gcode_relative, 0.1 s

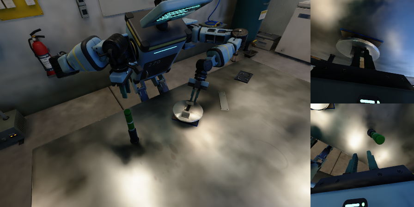R 413 -370 267, 0 0 -100, 72 -69 0, 28. L 455 12 68, 27 -51 -82, 82 57 -8, 12. Base. Camera 934 -509 674, -65 35 -68, 52 86 -5

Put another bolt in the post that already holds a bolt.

T2 G91 G1 X0.5 Y4.1 Z5.0 A-0.5 B0.5 C1.5 S12.2
